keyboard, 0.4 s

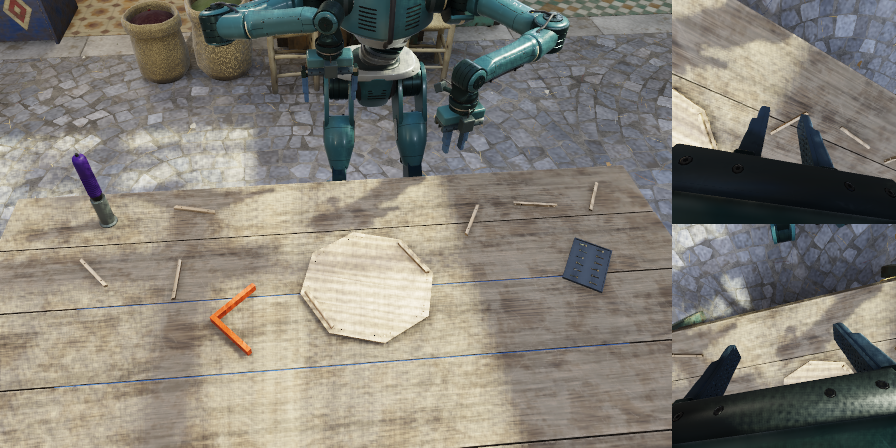R -13 784 1149, 0 100 0, 100 0 8, 110. L 308 873 1054, 0 100 0, 95 0 32, 34. Base. Camera 1064, 0 75 67, 100 0 0

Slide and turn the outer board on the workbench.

L> d20 f78 w6 q9
